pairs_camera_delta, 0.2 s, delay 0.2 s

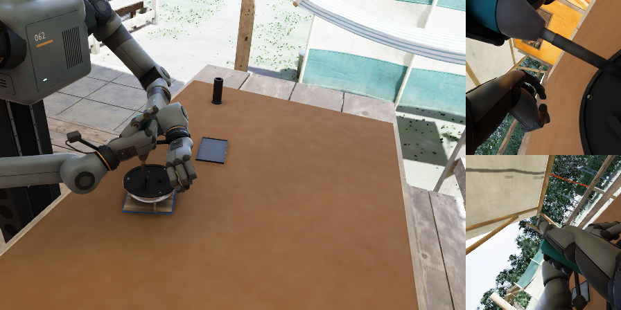R -213 -104 944, 18 -77 62, 98 8 -19, 0, tips 71 93 78, 24 39 89, 6 29 77, -12 27 71. L -116 90 953, 36 93 6, 5 -8 100, 1, tips 17 -34 108, 25 -59 109, 6 -43 75, -13 -40 66. Base. Camera 1478, 10 -83 -55

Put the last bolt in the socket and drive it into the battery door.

R: position x=+0 y=+5 z=+3 rotation rx=-0.2 ry=-0.1 rz=+0.1 thumb thumb_x=-4 thumb_y=+2 thumb_z=+2 index index_x=+0 index_y=-1 index_z=-8 middle middle_x=+0 middle_y=+1 middle_z=-6 ring ring_x=+0 ring_y=+1 ring_z=-6 | L: position x=+0 y=+0 z=+0 grip=-1 thumb thumb_x=+0 thumb_y=+0 thumb_z=+0 index index_x=+0 index_y=+0 index_z=+0 middle middle_x=+0 middle_y=+0 middle_z=+0 ring ring_x=+0 ring_y=+0 ring_z=+0 | base forward=+0 left=+0 turn_left=+0.0
